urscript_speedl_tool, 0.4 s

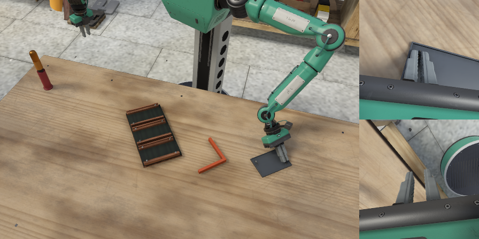R -495 962 1389, 0 100 0, 68 0 74, 18. L 449 1103 697, 39 64 -66, -86 1 -50, 6. Base. Camera 1122, 0 77 64, 100 0 0

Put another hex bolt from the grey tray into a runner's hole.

speedl(in_tool([0.000, 0.000, 0.000, 0.00, 0.00, 0.00]), a=5) # right
rq_move(213) # right
speedl(in_tool([0.024, 0.015, -0.041, -0.01, -0.01, -0.14]), a=5) # left
rq_move(247) # left
set_base([0.000, 0.000, 0.000])
